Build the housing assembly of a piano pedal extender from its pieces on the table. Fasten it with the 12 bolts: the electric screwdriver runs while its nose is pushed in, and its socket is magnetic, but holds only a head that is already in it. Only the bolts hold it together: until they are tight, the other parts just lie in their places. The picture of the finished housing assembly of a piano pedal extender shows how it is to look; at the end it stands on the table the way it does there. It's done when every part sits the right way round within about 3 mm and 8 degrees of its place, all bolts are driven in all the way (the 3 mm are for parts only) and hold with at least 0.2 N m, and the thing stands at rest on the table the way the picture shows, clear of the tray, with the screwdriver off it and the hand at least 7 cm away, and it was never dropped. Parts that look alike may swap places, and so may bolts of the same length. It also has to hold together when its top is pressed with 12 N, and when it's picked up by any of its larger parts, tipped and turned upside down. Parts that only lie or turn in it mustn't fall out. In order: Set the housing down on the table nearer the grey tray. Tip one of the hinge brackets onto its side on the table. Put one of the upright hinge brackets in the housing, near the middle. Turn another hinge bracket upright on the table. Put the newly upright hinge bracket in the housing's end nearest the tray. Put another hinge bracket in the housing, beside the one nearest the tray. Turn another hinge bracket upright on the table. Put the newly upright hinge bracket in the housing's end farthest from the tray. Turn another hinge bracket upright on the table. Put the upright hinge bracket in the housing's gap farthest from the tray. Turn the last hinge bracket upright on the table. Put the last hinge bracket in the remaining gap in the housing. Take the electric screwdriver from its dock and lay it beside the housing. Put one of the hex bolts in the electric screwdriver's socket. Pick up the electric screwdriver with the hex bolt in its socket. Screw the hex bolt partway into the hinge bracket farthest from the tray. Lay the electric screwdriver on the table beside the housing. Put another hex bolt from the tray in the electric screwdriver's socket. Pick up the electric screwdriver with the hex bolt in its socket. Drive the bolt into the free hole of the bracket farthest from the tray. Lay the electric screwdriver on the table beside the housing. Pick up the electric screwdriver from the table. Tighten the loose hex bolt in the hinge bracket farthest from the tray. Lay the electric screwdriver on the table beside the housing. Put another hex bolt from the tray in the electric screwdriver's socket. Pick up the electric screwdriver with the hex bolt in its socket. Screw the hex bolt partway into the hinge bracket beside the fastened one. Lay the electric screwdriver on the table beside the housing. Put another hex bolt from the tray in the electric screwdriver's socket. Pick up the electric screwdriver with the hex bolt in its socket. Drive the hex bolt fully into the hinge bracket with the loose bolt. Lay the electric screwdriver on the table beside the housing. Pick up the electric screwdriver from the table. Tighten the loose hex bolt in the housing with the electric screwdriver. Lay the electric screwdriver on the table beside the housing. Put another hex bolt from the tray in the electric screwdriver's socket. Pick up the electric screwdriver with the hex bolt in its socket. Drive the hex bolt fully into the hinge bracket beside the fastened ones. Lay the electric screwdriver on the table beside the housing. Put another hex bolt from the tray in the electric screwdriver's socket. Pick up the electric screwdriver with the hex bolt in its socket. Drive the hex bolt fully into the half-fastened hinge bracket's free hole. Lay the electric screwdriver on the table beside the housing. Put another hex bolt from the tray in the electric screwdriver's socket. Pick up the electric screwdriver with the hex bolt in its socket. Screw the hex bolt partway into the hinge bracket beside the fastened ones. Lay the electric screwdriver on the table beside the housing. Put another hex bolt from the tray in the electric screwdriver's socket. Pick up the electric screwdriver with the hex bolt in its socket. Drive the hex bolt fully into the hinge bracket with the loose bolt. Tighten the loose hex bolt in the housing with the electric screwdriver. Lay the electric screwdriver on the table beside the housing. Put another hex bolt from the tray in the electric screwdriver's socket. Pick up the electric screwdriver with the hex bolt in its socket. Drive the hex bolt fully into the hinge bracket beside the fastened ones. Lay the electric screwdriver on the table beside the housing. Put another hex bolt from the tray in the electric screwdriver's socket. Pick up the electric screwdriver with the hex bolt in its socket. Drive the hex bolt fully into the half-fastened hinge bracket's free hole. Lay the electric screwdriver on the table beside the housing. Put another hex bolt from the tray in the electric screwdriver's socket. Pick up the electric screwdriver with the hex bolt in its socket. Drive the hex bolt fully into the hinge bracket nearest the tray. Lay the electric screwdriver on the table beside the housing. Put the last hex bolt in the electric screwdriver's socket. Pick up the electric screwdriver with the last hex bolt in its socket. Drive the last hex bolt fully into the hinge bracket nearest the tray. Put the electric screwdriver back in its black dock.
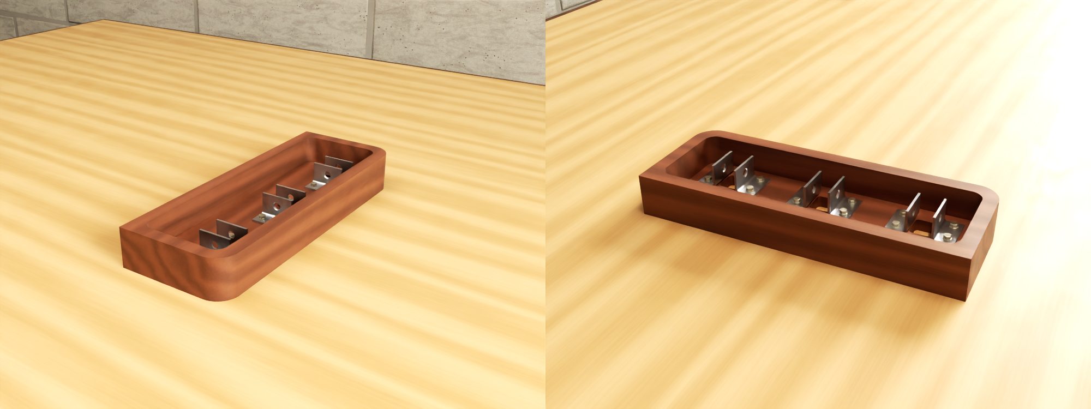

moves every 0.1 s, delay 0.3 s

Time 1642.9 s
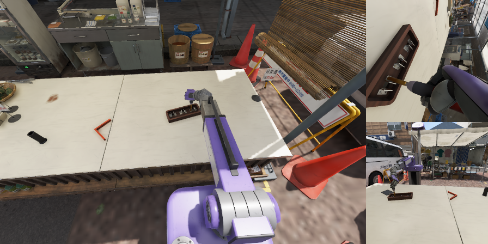C554 R514688441522570568403510521007t513536621i519561622m504554620r488556620l472558608e531642379 E495554

R501502500
hold
hold
hold
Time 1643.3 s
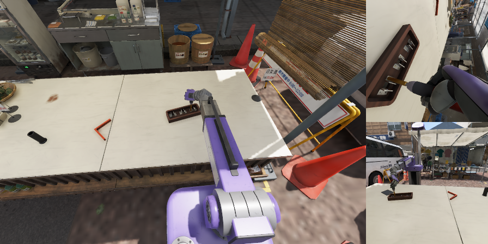C554 R514688441522570568403510521007t513536621i519561622m504554620r488556620l472558608e531643379 E495554

hold
hold
hold
R501502500
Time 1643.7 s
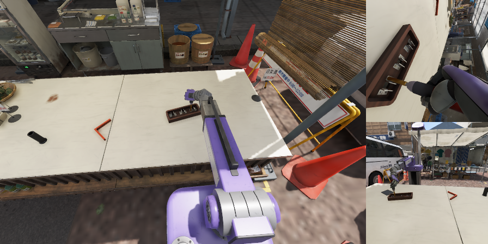C554 R514688441522570568403510521007t513536621i519561622m504554620r488556620l472558608e531643379 E495554

hold
Rt509526487
hold
hold
